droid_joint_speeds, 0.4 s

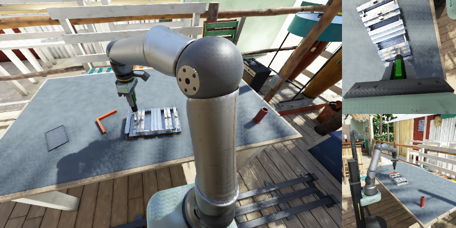R joints -11 17 19 92 -6 72 -40, 483 220 224, 0 1 -100, -95 32 0, 27. Torso joints 380. Base. Camera 9 134 630, 66 -14 -74, -20 -98 0

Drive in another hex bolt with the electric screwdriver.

[0.00, -0.03, 0.00, -0.04, 0.01, 0.07, 0.00, 1.00, 0.000, 0.000, 0.000, 0.000]
